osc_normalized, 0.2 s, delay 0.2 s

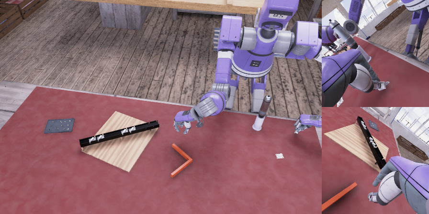R 577 -361 95, 0 0 -100, -25 -97 0, 9, tips 15 30 124, 15 63 125, 6 44 74, -10 40 66. L 400 227 41, -5 -21 -98, 24 95 -22, 0, tips 15 -40 124, 17 -50 125, 7 -44 67, -10 -41 59. Base. Camera 1421 -286 1082, -70 -15 -70, -20 98 -1

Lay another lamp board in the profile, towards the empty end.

[0.000, 0.000, 0.000, 0.000, 0.000, 0.000, 0.82, 0.000, 0.000, 0.000, 0.000, 0.000, 0.000, 0.000, 0.000, 0.000, 0.000, 0.000, 0.000, -0.003, -0.011, 0.016, 0.227, -0.057, 0.001, 1.00, 0.000, 0.000, 0.000, 0.000, 0.000, 0.000, 0.000, 0.000, 0.000, 0.000, 0.000, 0.000, 0.000, 0.000, 0.000]
